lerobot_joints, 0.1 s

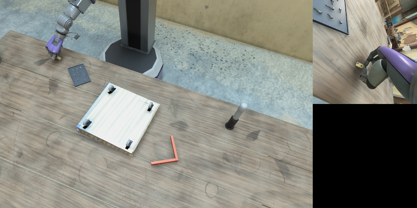R joints 16 66 65 -11 -26 -16, 642 -191 17, 0 -35 -94, 100 2 -1, 0, tips 18 37 104, 20 57 104, 7 33 73, -8 29 66, -17 31 58. Torso joints 690. Base. Camera 1391 686 1107, -51 -14 -85, -35 93 5
{"j1.pos": 16.1, "j2.pos": 66.5, "j3.pos": 65.4, "j4.pos": -11.1, "j5.pos": -26.0, "j6.pos": -16.3, "grip.pos": 0, "thumb_x.pos": 18.0, "thumb_y.pos": 36.7, "thumb_z.pos": 104.3, "index_x.pos": 19.8, "index_y.pos": 56.7, "index_z.pos": 103.8, "middle_x.pos": 6.7, "middle_y.pos": 32.6, "middle_z.pos": 72.8, "ring_x.pos": -8.0, "ring_y.pos": 29.1, "ring_z.pos": 65.9, "little_x.pos": -17.2, "little_y.pos": 30.9, "little_z.pos": 58.4, "t1.pos": 690.0, "forward.pos": 0.0, "left.pos": 0.0, "turn_left.pos": 0.0}

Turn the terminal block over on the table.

{"j1.pos": 12.3, "j2.pos": 65.2, "j3.pos": 60.7, "j4.pos": -34.4, "j5.pos": -25.5, "j6.pos": 2.0, "grip.pos": 0, "thumb_x.pos": 17.0, "thumb_y.pos": 39.7, "thumb_z.pos": 102.1, "index_x.pos": 20.3, "index_y.pos": 52.7, "index_z.pos": 101.7, "middle_x.pos": 6.6, "middle_y.pos": 32.0, "middle_z.pos": 73.0, "ring_x.pos": -8.2, "ring_y.pos": 29.1, "ring_z.pos": 64.2, "little_x.pos": -15.9, "little_y.pos": 31.1, "little_z.pos": 59.9, "t1.pos": 690.0, "forward.pos": -0.1, "left.pos": -0.1, "turn_left.pos": 0.0}
